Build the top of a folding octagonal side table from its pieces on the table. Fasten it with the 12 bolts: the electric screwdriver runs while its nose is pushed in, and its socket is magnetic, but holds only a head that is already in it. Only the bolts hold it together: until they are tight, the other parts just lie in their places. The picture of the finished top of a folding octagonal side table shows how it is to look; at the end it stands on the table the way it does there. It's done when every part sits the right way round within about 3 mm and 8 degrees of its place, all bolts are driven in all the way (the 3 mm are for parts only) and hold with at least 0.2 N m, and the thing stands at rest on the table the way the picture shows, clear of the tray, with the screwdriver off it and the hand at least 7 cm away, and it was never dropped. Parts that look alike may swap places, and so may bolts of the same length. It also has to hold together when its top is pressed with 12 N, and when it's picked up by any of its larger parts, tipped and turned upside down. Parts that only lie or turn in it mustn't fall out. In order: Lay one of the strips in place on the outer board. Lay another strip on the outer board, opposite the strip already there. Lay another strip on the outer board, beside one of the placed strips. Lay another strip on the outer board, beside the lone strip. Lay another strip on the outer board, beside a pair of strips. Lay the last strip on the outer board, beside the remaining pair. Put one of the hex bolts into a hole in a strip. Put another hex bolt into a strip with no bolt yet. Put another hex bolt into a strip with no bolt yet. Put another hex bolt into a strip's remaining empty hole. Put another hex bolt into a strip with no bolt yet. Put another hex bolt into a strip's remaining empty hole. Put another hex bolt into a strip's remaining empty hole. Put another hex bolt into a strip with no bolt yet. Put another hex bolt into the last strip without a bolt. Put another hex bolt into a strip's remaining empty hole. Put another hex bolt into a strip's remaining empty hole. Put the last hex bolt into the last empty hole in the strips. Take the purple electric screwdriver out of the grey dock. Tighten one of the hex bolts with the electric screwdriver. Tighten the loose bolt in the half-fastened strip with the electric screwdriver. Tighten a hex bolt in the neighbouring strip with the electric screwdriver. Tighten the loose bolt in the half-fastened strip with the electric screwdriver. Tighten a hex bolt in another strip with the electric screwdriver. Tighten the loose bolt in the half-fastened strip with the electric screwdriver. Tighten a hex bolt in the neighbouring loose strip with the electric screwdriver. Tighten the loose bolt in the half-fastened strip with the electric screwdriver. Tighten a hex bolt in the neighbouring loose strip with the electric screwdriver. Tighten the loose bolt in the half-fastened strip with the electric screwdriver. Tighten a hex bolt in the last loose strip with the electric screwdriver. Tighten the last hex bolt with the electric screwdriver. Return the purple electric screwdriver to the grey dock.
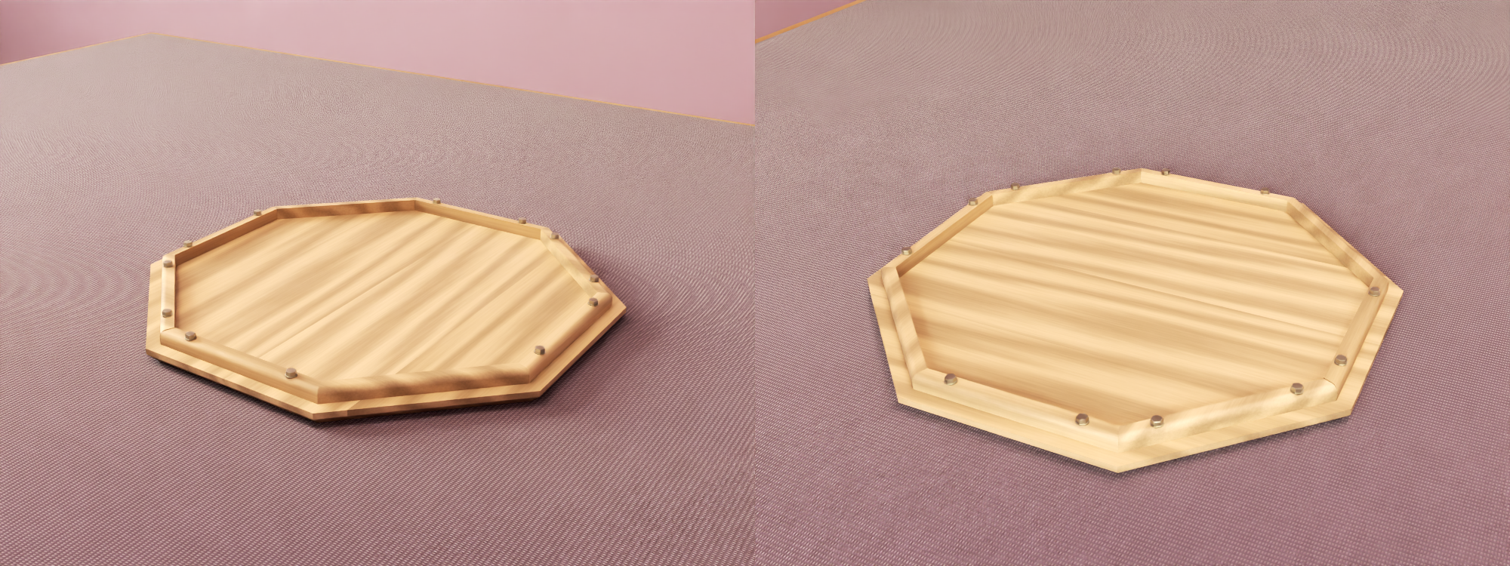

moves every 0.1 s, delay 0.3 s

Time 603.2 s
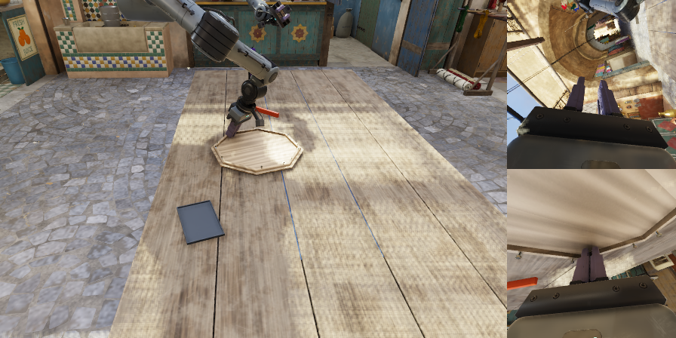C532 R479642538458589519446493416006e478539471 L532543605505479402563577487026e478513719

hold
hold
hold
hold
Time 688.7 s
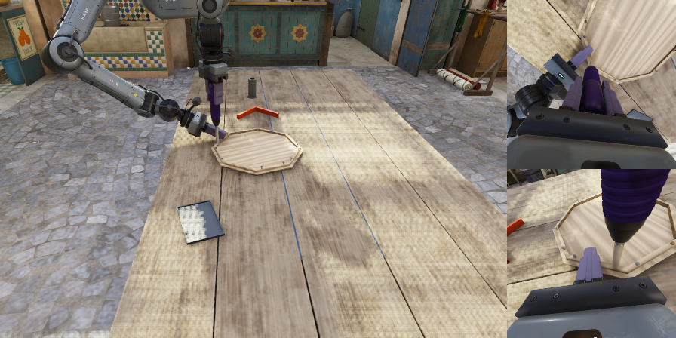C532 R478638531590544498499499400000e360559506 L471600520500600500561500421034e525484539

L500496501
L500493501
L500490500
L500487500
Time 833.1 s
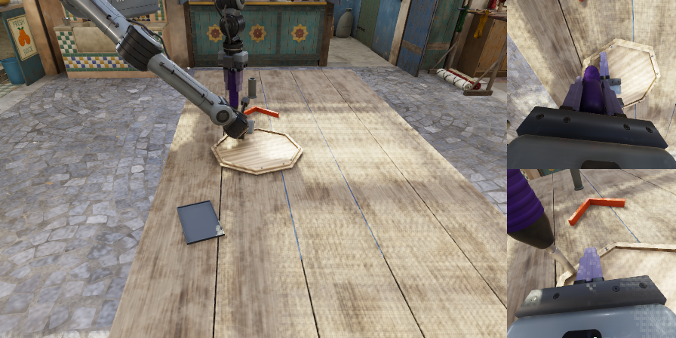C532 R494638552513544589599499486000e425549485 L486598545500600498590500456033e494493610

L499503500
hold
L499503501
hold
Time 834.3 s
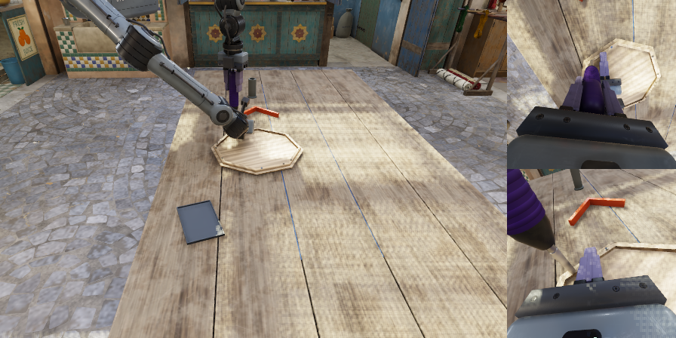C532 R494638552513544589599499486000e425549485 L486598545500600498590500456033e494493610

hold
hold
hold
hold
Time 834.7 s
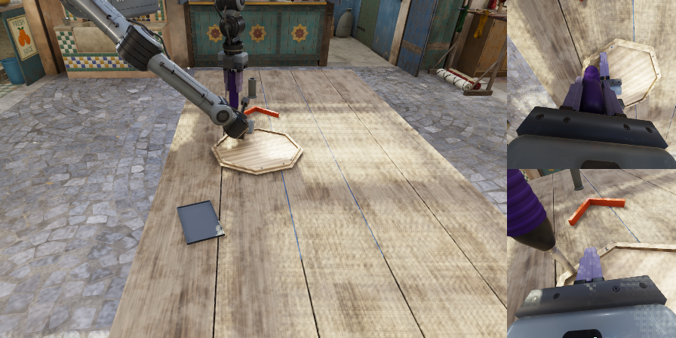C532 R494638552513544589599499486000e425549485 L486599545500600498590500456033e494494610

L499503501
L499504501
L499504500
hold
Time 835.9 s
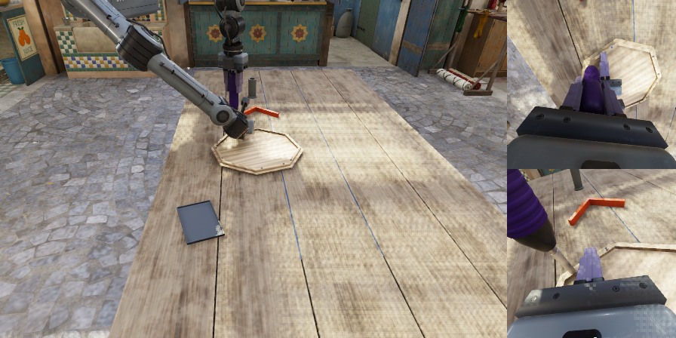C532 R495638552513544589599499486000e425549485 L486599545500600498590500456033e494494610

hold
hold
hold
hold
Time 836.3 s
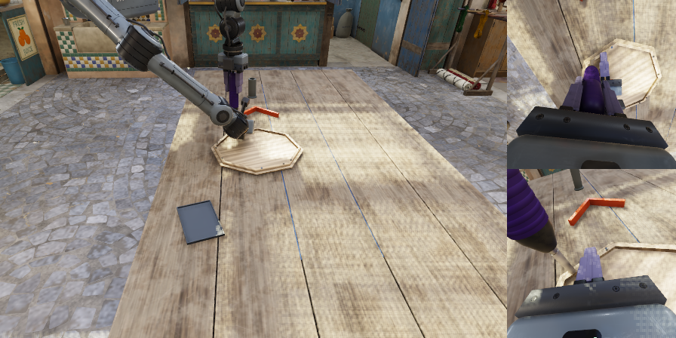C532 R495638552513544589599499486000e425549485 L486599545500600498590500456033e494494610

hold
hold
hold
L499503501
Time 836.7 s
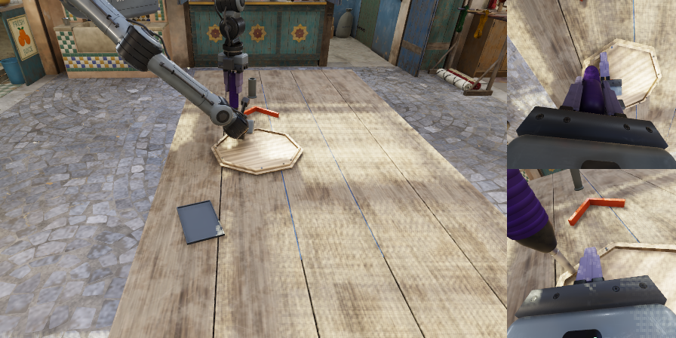C532 R495638552513544589599499486000e425549485 L486599545500600498590500456033e494494610

L500504501
hold
hold
hold
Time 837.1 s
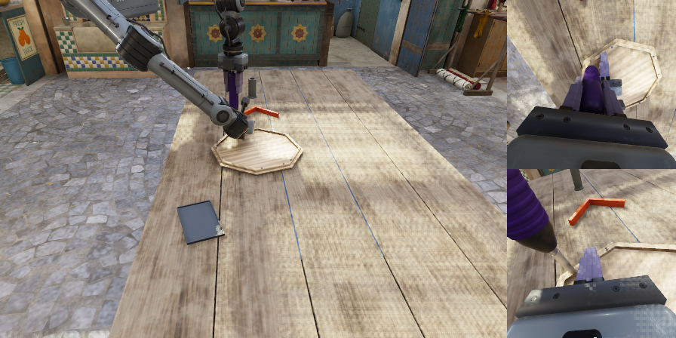C532 R495638552513544589599499486000e425549485 L486599545500600498590500456033e494494610

hold
L499503500
hold
hold
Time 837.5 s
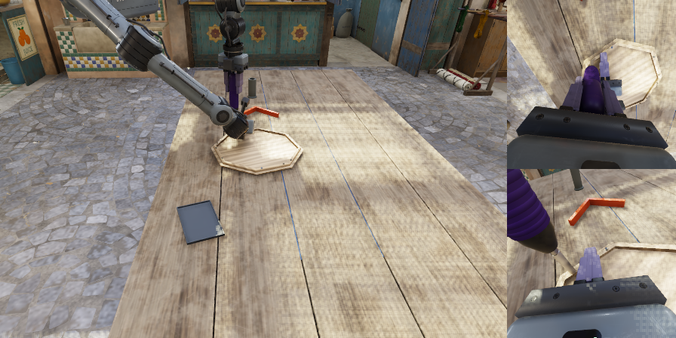C532 R495638552513544589599499486000e425549485 L486600545499600498590500456033e494494610

hold
L499504501
hold
hold
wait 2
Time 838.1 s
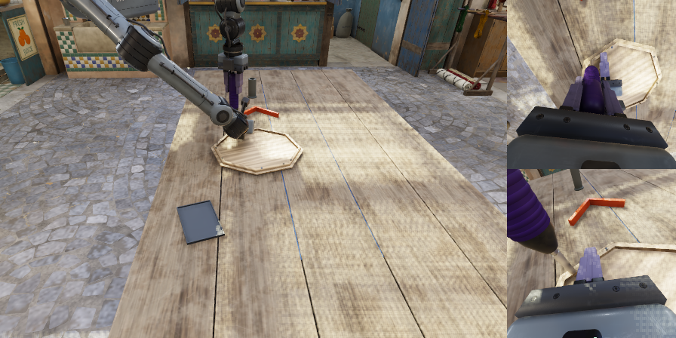C532 R495638552513544589599499486000e425549485 L486600545500600498590500456033e494495610

hold
hold
hold
L499504500
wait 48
L499503501
L499501501
L499498501
L499495501
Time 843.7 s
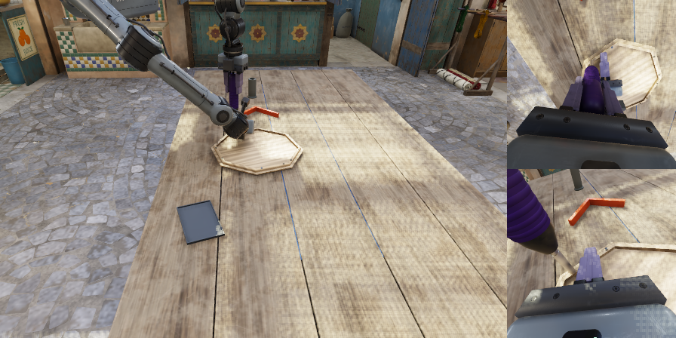C532 R495638552513544589599499486000e425549485 L486600545500600498590500456033e494495609

L500492500
L500488500
L500488501
L500490503
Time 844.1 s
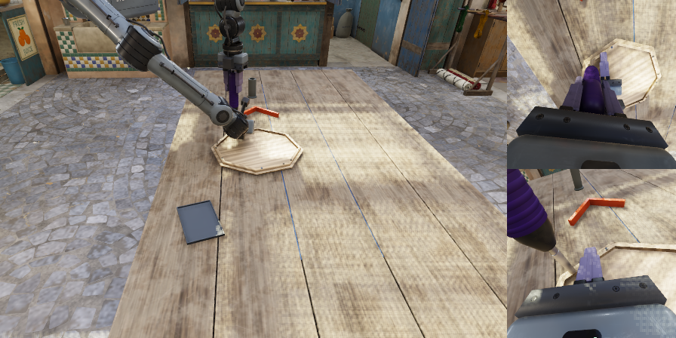C532 R494638552513544589599499486000e425549485 L485599545500600498590499456033e495494610

L501490507
L502489515e502489516
R497504500 L502489521
R497500500 L501491519
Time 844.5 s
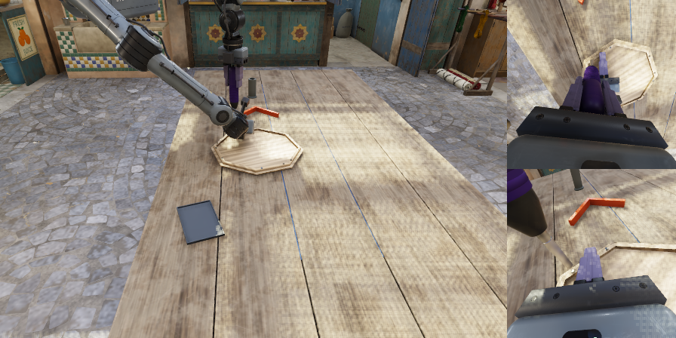C532 R494638552513544589599499486000e425549485 L486594546500600498590499456033e495491612

R498494497 L501494512
R499486489 L501497506
R499482480 L502498502
R497483472
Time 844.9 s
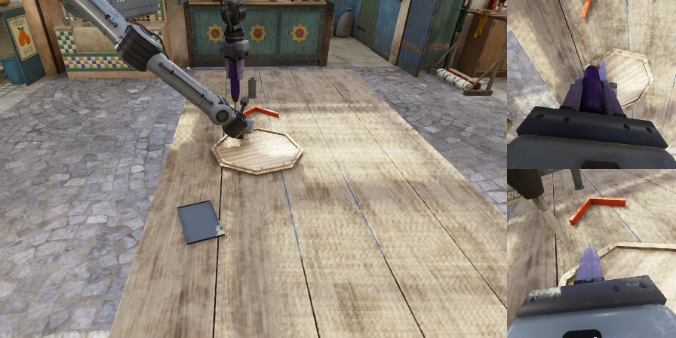C532 R493638552512545589599500486000e424549484 L487590554500600498590499457033e496488619

R496486471
R497490477
R498494487
R499497495
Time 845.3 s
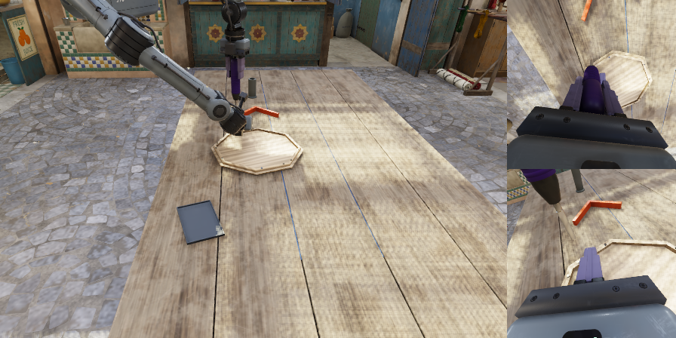C532 R493630542513546588599500486000e423543475 L487589555500600498590499456033e496487621

R500499498
hold
L500499500
hold
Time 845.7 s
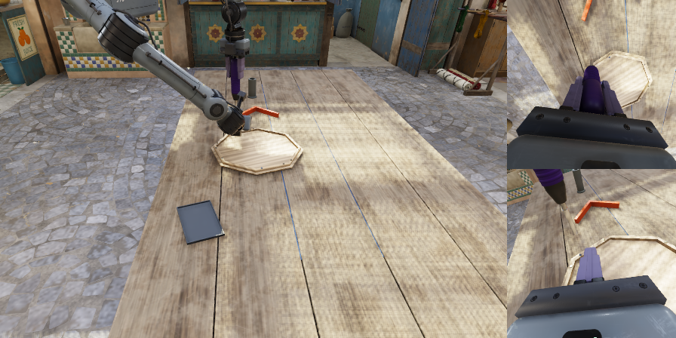C532 R492628537512545588599500486000e421540471 L487589555500600498590499456033e496487621

hold
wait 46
R500495500 L497499500499501501500
R500488500 L494498499497502503500
R500478499 L489497499495503507500
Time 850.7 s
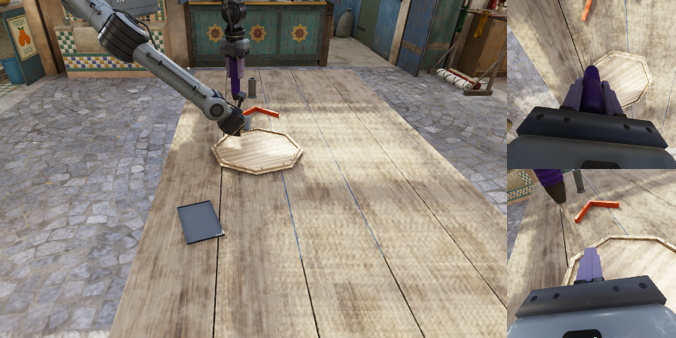C532 R492628537512545588599500486000e421540471 L487589555500600498590499456033e496487621

R500470500 L484496498493504511500
R500473500e498478489 L482495499490504512500
R500481501 L484494501489504512500
R500490502 L488494505487503512500
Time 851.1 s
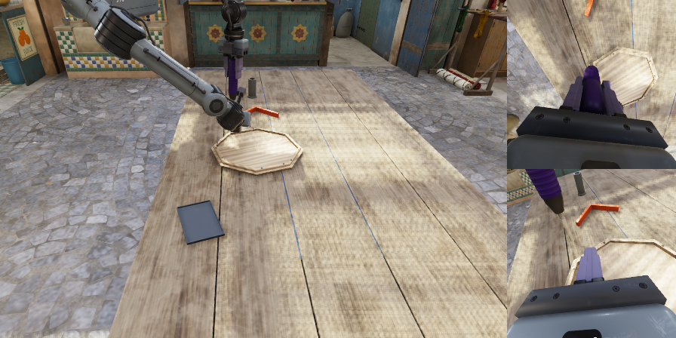C532 R492623537513545588599499486000e420536468 L484589555494600494589502454033e497488625

R500496501 L492494508486503512500
L499493516485502509500
R501499500 L505493523484501507500
L511493532485500504500e483508562
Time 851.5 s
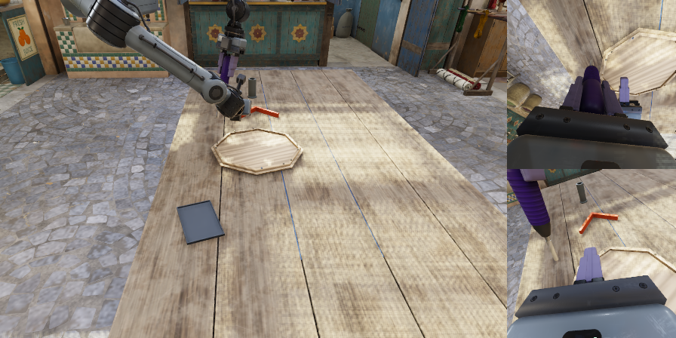C532 R492614537512545588599500486000e419529464 L477587555475594478585510448033e498493639

Re500500500 L514494539487499501500
L516494543489498498500e471503559
Re499502498 L516494545492498496500
L517493546495499493500e467500546
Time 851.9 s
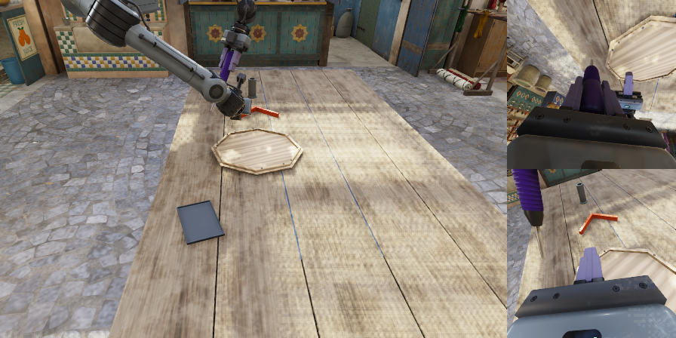C532 R492613537512545588599500486000e420528464 L479585565465583457583506444033e493498665

Re499502498 L514496548498501493500
L514494548500501492500e465500536
L514496549501502491500
R500498500 L513494549502504490500
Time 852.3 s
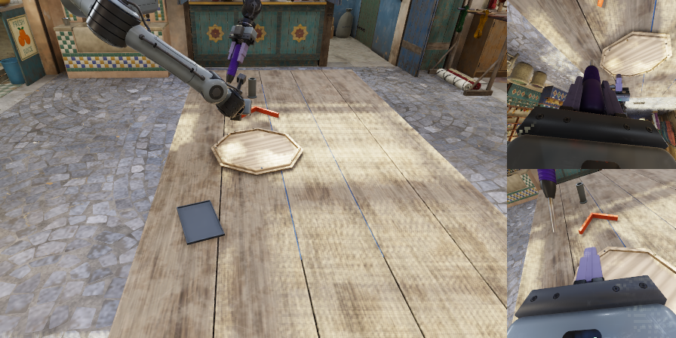C532 R491614537512545588599500486000e420529464 L486582585472579446584493446033e479500689

L511497551504505490500
L510496551506506490500
L510496551507508490500
L510495548508510490500
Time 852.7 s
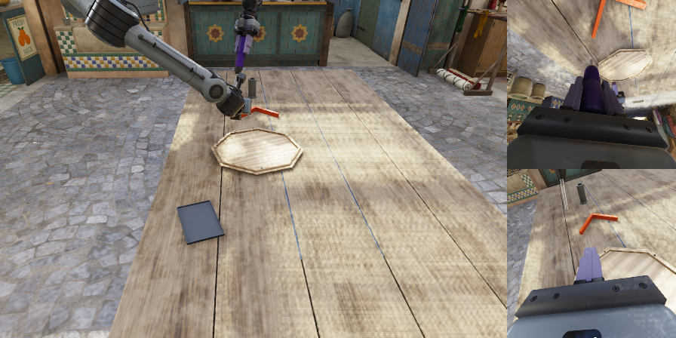C532 R492613537512545588599499486000e419529463 L492580607481583448580482443033e463502704

L508495545509511490500
L507496539509513490500
L507497533509514492500
L507498528509514493500
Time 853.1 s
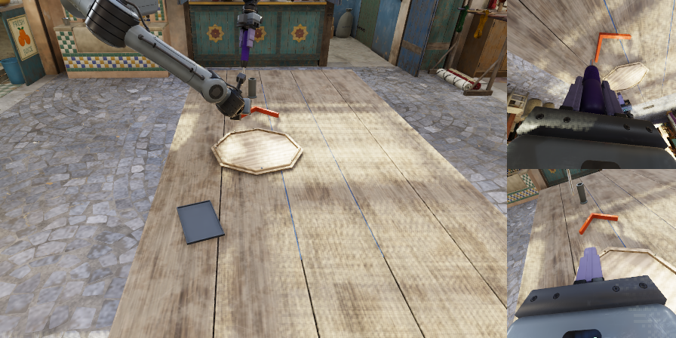C532 R492613537512545588599500486000e419529464 L495578629489590458569476432033e451506711

L506498524509514494500
L504498517508513495500
L504497511506510497500e504491498
L503497508505508498500
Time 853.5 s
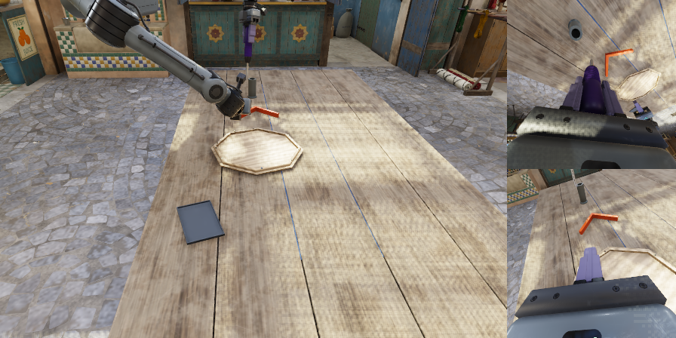C532 R492613537512545588599500486000e419529464 L498577644495596472550478416033e447507713

L503498506504508498500e504489499
Re500502498 L502498505504508498500
L502497504503507498500e504491498
Re499501498 L501495504504508499500
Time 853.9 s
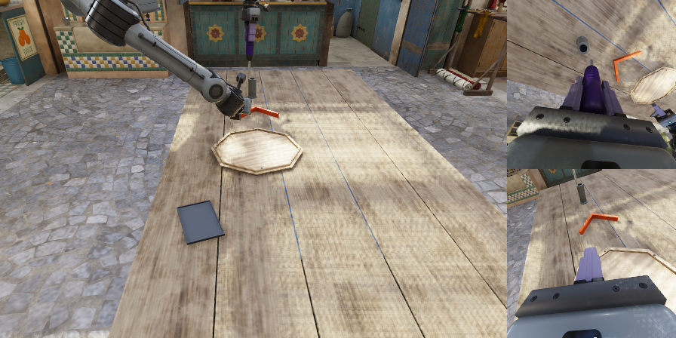C532 R492613537512545588599500486000e419528464 L499577650496598483535485407033e448504712

L504495503503507498500e505489497
Re500502498 L502498503503507499500
L503496502503507499500e505490497
Re499502498 L500496502503507500500e506490496
